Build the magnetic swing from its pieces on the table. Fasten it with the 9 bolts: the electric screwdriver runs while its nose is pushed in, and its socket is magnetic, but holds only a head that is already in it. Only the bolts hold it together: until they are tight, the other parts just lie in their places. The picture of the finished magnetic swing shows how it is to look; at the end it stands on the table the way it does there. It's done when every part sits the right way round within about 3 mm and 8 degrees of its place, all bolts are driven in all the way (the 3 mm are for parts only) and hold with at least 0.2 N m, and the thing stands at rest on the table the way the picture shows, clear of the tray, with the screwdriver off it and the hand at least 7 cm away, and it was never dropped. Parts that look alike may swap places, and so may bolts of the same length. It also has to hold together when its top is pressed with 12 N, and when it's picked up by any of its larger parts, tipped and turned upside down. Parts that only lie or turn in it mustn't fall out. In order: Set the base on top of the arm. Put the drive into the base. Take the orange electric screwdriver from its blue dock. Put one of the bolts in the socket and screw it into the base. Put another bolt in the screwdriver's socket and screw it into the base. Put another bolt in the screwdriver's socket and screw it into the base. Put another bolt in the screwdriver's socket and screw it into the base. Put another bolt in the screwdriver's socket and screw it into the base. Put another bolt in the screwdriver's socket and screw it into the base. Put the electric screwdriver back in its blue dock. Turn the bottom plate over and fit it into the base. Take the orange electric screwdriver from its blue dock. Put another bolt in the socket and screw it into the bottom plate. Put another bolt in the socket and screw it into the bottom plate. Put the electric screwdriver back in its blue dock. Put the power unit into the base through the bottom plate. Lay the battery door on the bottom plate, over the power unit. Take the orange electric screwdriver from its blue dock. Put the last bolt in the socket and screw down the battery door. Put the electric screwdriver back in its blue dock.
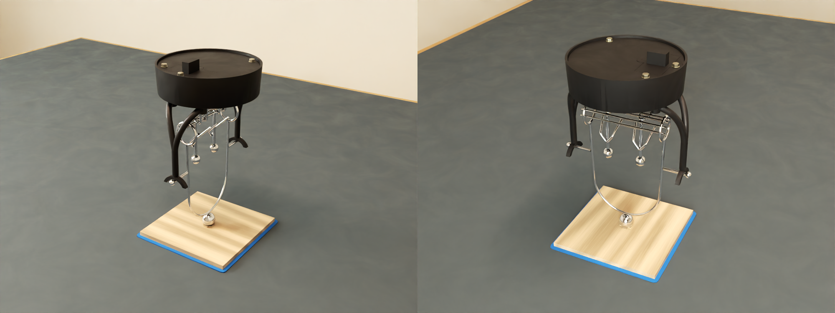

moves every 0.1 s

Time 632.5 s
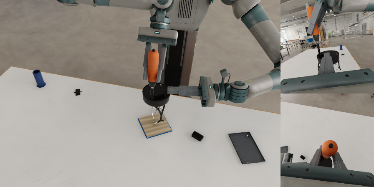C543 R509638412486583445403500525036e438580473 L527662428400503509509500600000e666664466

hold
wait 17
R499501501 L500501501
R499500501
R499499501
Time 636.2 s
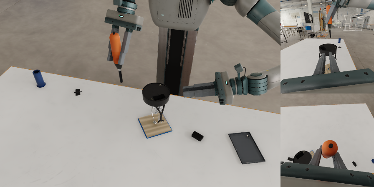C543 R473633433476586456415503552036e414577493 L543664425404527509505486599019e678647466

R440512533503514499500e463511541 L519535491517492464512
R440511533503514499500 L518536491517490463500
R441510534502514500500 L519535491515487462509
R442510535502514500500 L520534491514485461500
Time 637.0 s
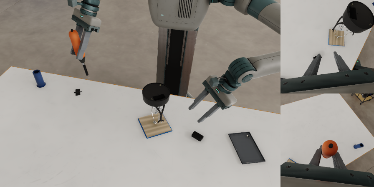C543 R431642457464588469437501578036e391587527 L557689418459591504449473582054e666622445

R442512536501514501500 L522528492504480466505
R443510534501514502500 L518523493502483471500
R443509533500514502500 L514517496501487477500e463494480
R443509533500514502500 L510511498500491484500
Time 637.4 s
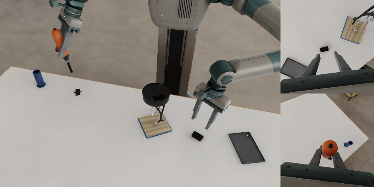C543 R410647469458588477451500587036e385593546 L563697415491600502428492569059e652619436

R443510534499514502500 L507506499499494489500
R443510535499514503500 L505503500499496494500
R443509535499514503500 L503502500500498496505
R443509535499514504500 L502501500500499498500
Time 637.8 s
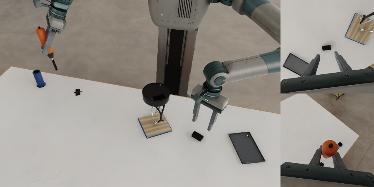C543 R389651482453586483467500594036e383599565 L564699414499600501424499565064e647618434

R443509534499514504500
R444509534499513504500 L501500501500500500497
R447509532499512504500 L501500501500500500500
R454507528498511504500
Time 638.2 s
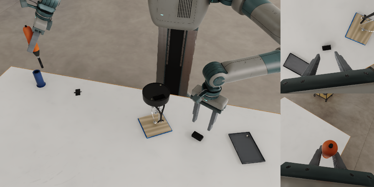C543 R369655494447584491483500598036e384603580 L564699414500600501424500565061e646618434

R464505521498509503500
R476502514499506502500
R485500509500504501500
R492499506500502501500
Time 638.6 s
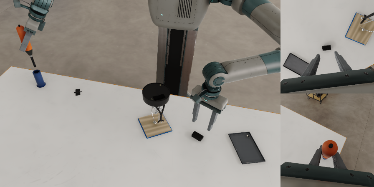C543 R360657499445583494490500599036e385604586 L564699414500600501424500565061e646618434

R496498504
R498498502499501501500
R500497502
R501497501
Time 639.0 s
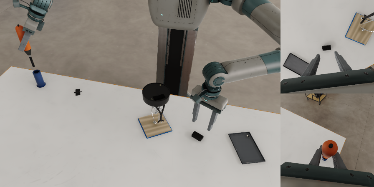C543 R359657499444583494491501600036e385604587 L564699414500600501424500565061e646618434

hold
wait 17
R502498501
R502504501
R503512501
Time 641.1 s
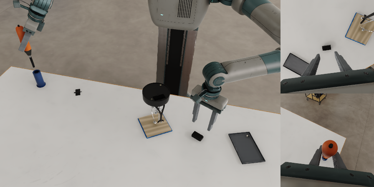C543 R359658499444582494491501600036e385604587 L564699414500600501424500565061e646618434

R503520501501500500500
R503525500
R503529500
R503531500
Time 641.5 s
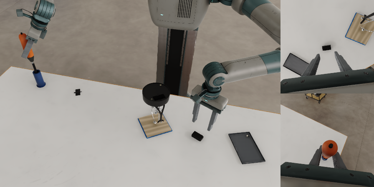C543 R359669499444583495491500600036e385605586 L564699414500600501424500565061e646618434

R502532501
R502532501
R502531501
R502528500
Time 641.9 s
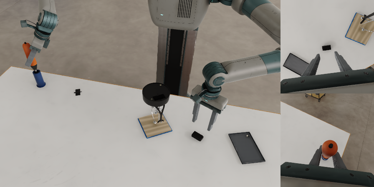C543 R359681499444582495491500600036e385606584 L564699414500600501424500565061e646618434

R501520500
R502513501
R502507502
R501504502
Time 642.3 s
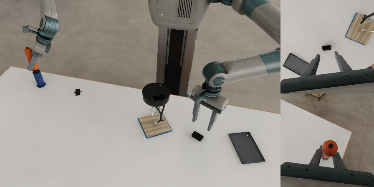C543 R359686499444583495491500600036e384607583 L564699414500600501424500565061e646618434

R501501501
hold
hold
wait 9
R501500500500499500515
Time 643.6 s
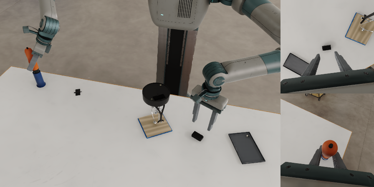C543 R359687499444583495491500600036e384607583 L564699414500600501424500565061e646618434

R501500500500499500514
hold
hold
R501498502499500500504
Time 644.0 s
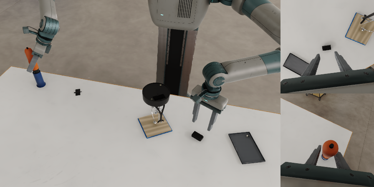C543 R359687499444583495490500600050e384607583 L564699414500600501424500565061e646618434

R504493502
R508486502500500500511
R515476501
R521468501500500500506
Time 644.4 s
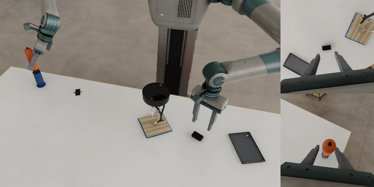C543 R363682499444583494490500600071e385607584 L564699414500600501424500565061e646618434

R523467502
R521471504500501500503
R515478503
R511485502
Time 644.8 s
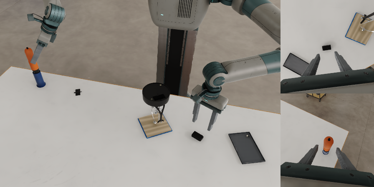C543 R369672500444583494491501600074e385606585 L564699414500600501424500565061e646618434

R507491501
R505494501
R504495501
R503497501500500500504
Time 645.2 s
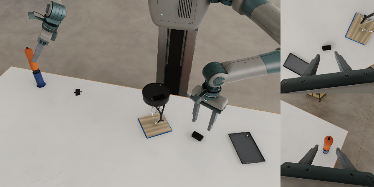C543 R371671500444583495491501600074e385605584 L564699414500600501424500565061e646618434

hold
R501498501500500500497
hold
hold
hold
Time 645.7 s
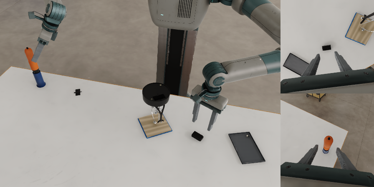C543 R371670500444583495491500600075e385605584 L564699414500600501424500565061e646618434

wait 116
R501492501
R501484501
R501469501
R504457499500499499489
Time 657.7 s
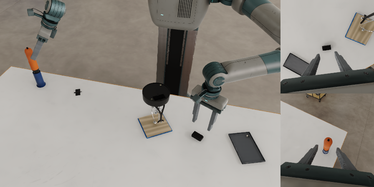C543 R371666500444583494491501600075e385605585 L564699414500600501424500565061e646618434

R516457494502498494500
R530467487503498488480
R540496484504497484500
R544524484504497482492
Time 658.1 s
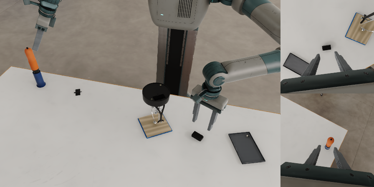C543 R379655497455589495488499599053e384603580 L564699414500600501424500565061e646618434

R543545486503497483500
R540553487503497484491
R539555486502497484500
R538556485502497484492e499506477
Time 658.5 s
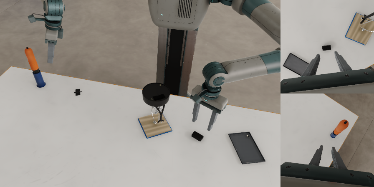C543 R393673491474596498484498599036e383605572 L564699414500600501424500565061e646618434

R537554484501497485500
R536552485501496485495
R533546488501497487500
R528538491500498489500e500509481
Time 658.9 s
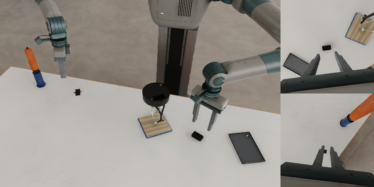C543 R405692486492600499480499598023e383609564 L564699414500600501424500565061e646617434

R521528494500498492500
R514518496500499495497
R509510498500499497500
R506506499
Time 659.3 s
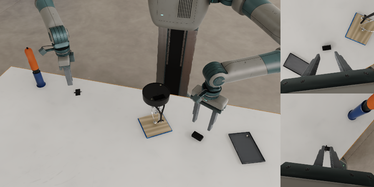C543 R411700483499600500479500598020e383610560 L564699414500600501424500565061e646618434

R504503500499500498500
R503501500
hold
R501499500
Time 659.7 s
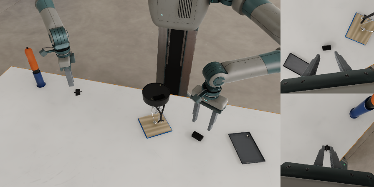C543 R412701483501600499479501598020e383611560 L564699414500600501424500565061e646618434

hold
hold
hold
R501499501
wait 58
L500500500
L498505498
L496511495
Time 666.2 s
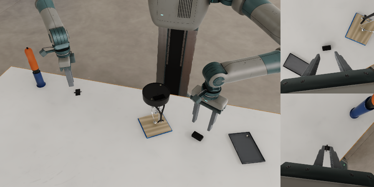C543 R412701483501600499479501598020e383611560 L564700414500600501424500565061e646618434

L494518492
L494523491
L496525494
L498523497
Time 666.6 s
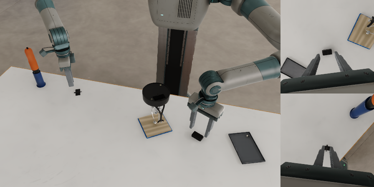C543 R412702483501600499479501598020e383611560 L561707411500600501424499565061e642623433

L500518499
L501513500
L501509501
L500505501
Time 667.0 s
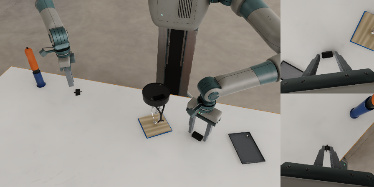C543 R412701483501600499479501598020e383611560 L561713411500600501424499565061e641626433

hold
hold
L501500500
hold
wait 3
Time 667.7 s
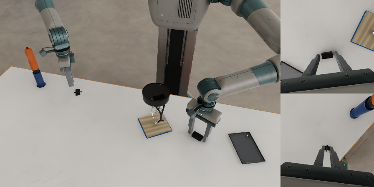C543 R412702483501600499479501598020e383611560 L561714411500600501424500565061e641626433

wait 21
L501499501500500500460
L501499501500500500460
L501499501500500500460
L501499500500501501490
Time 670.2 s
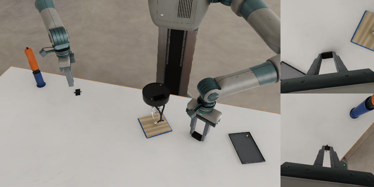C543 R412702483501600499479501598020e383611560 L561714411500600501424500565045e641626433

L501499500500501501490
L501499500499500500490
hold
hold
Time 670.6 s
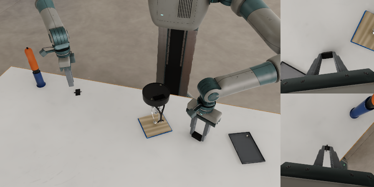C543 R412701483501600499479501598020e383611560 L561714410500600500424500566044e641626433

hold
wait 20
L500495501
L500488501
L498475502500499500500
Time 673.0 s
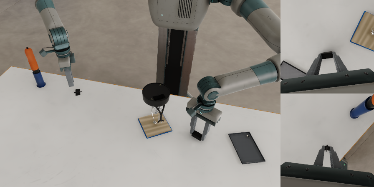C543 R412702483501600499479501598020e383611560 L561712411500600500424500565044e641626433

L496461502500497500500
L491450503500494500500e495474494
L487444504499490500500
L482441505498487500500
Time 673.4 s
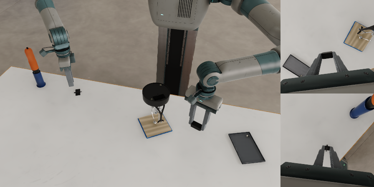C543 R412701483501600499479501598020e383611560 L557694411500600499419501558044e640618432

L480442505498485499500
L478442506498484499500
L478441506498484500500
L477441507498483500500e476466493
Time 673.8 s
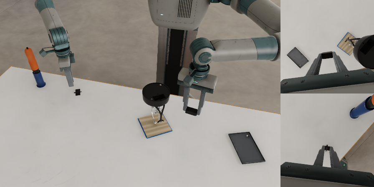C543 R412702483501600499479501598020e383611560 L549674413501600496409502541044e634608429

Re500502496 L475441509497481500500
L468447511497477500500
L460456512496471501500
L453470513495466501500
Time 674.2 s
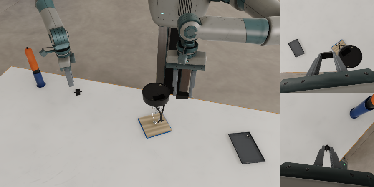C543 R412702483501600499479501598020e383610560 L536656416502600492401503512044e623596427

L449485514493463502500
L453499514494466502500
L462509512495472502500
L475513508496482502500
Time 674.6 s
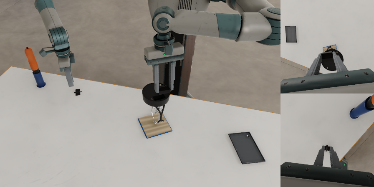C543 R412702483501600499479501598020e383610560 L520656421505599487404501472044e604593425

L487514504498490502500
L496511502
L500508501
L501505501
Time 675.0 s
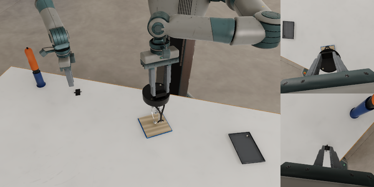C543 R412701483501600499479501598020e383610560 L518660421504599486406499467044e601595425

hold
L501500500
L501499500499500500500
L502499500
hold
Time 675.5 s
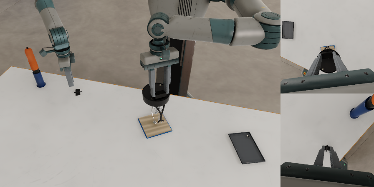C543 R412702483501600499479501598020e383610560 L518661421504599486406499467044e601596425

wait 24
L501499501
L501501501
L501503501499500499500
L501504501498499499500
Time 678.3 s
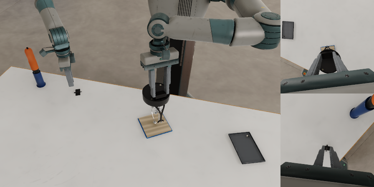C543 R412702483501600499479501598020e383610560 L518662421505599485406500467044e600596425

L501504501
L501503502498500500500
L501502502
hold
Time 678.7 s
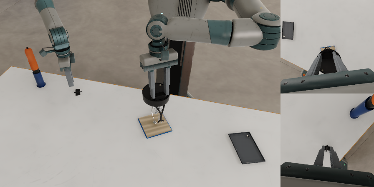C543 R412702483501600499479501598020e383610560 L518663421505598483406499467044e600597425

L500500502500500500500
hold
L499499502501500500500
L499499502503500501500
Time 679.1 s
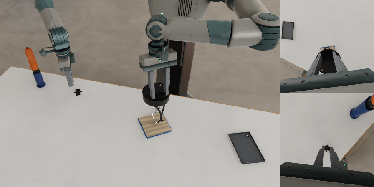C543 R412702483501600499479501598020e383610560 L518664421506598483406500467044e599597425

L499500501504500502500
L500500501505499502500
L500500501506499503500
L500500501506501503500
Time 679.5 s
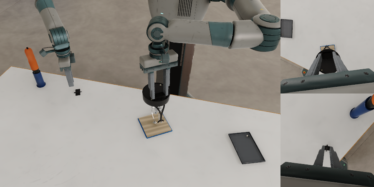C543 R412702483501600499479501598020e383610560 L517664421504599489406500466044e600598425

L500501501506502503500
L501501501506500503500
L501501500506498503500
L501501500505500502500
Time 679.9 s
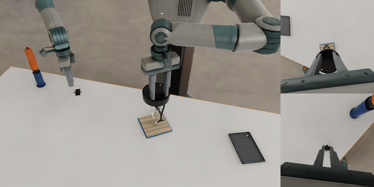C543 R412702483501600499479501598020e383610560 L517664421501600496406500466044e602600425

L501501500504502502500
L501500500503501501500
L501501501502499501500
hold
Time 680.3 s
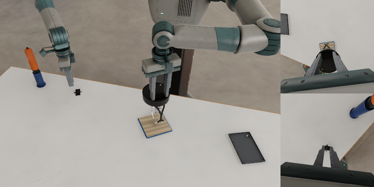C543 R412701483501600499479501598020e383610560 L517665421500600501406500467044e603602425

L502501501
hold
hold
hold
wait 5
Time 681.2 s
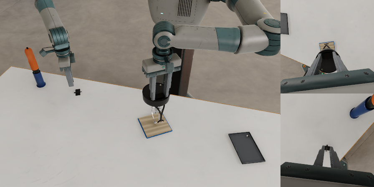C543 R412702483501600499479501598020e383610560 L517665421499600501406499466044e604602425

L502501501500500500514
L502500500500500500508
L502500500
L502499500
